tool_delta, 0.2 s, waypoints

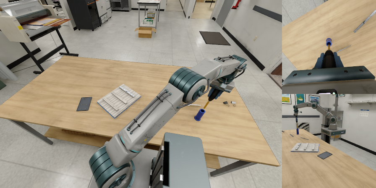R 444 518 472, 0 100 0, -87 0 50, 30. Base. Head -80 47. Camera 784, 0 73 68, 100 0 0

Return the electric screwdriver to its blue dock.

R500500500501500500490 B500500500
